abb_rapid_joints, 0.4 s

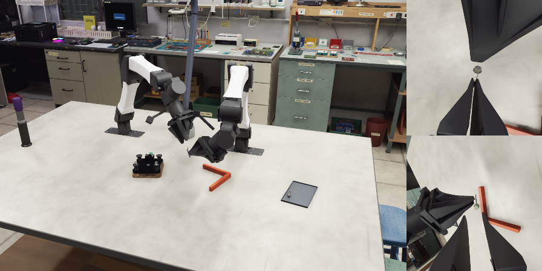R joints 56 29 69 41 83 -105, 399 160 180, 27 60 -75, -18 -73 -65, 24. L joints -7 19 93 64 48 62, 420 198 144, 13 -66 -74, -89 25 -38, 4. Camera 1578 656 777, -86 -30 -41, -33 94 -1
T_ROB_R: MoveAbsJ [55.8,29.2,68.7,41.2,83.2,-105.2], vmax, fine, tool0;
T_ROB_R: g_MoveTo 23.7;
T_ROB_L: MoveAbsJ [-6.5,18.5,93.4,63.8,48.0,61.8], vmax, fine, tool0;
T_ROB_L: g_MoveTo 3.8;

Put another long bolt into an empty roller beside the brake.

T_ROB_R: MoveAbsJ [55.7,31.9,68.6,39.4,82.6,-105.3], vmax, fine, tool0;
T_ROB_L: g_MoveTo 0.0;
